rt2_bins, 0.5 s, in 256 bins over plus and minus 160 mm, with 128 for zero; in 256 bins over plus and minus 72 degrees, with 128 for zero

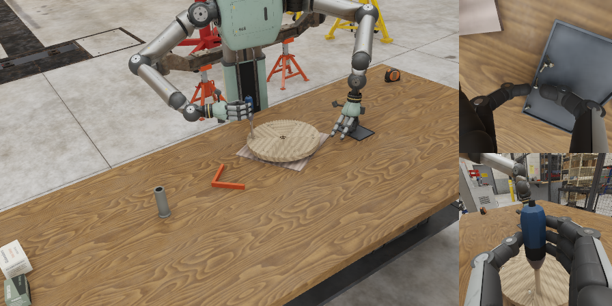R 501 -162 958, 26 97 0, 97 -26 2, 25, tips 0 -23 145, 23 20 147, 0 19 146, -23 19 146. L 587 253 767, 14 -20 -97, -51 83 -24, 10, tips 0 14 129, 23 -103 129, 0 -13 131, -23 -103 129. Base. Camera 2112 -591 1801, -83 17 -53, 27 96 -11

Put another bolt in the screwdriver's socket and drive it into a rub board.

0 128 128 127 128 128 128 235 128 128 128 128 128 128 128 128 128 128 128 128 128 128 128 128 128 128 255 128 124 128 128 128 128 128 132 128 128 128 128 128 128 128
